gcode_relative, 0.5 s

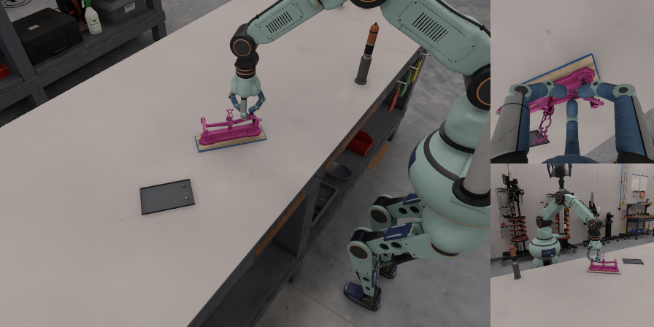R 554 201 81, 0 0 -100, -100 2 0, 18, tips 0 -17 133, 15 9 133, -14 8 132. Base. Camera -11 951 836, 42 -55 -73, -80 -60 -1

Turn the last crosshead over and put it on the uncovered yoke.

G91 G1 X0.5 Y-0.5 Z-5.5 A0.0 B0.0 C0.0 S18.3
